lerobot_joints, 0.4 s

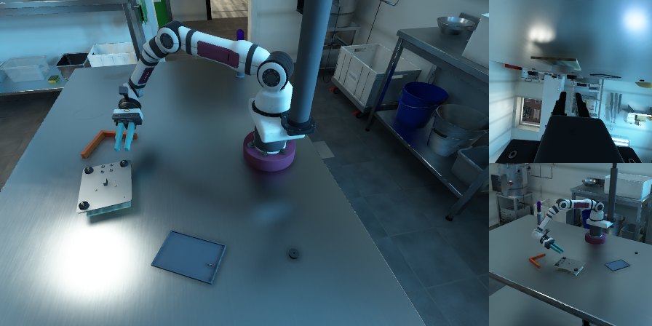R joints 32 75 66 23 115 -4, 449 -29 82, 11 96 -25, -99 11 -2, 16. Camera 218 646 588, -15 -72 -68, -98 20 0
{"j1.pos": 31.9, "j2.pos": 74.8, "j3.pos": 66.1, "j4.pos": 23.1, "j5.pos": 115.2, "j6.pos": -4.4, "grip.pos": 21}

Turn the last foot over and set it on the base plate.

{"j1.pos": 31.0, "j2.pos": 73.2, "j3.pos": 68.7, "j4.pos": 23.5, "j5.pos": 112.8, "j6.pos": -3.2, "grip.pos": 21}
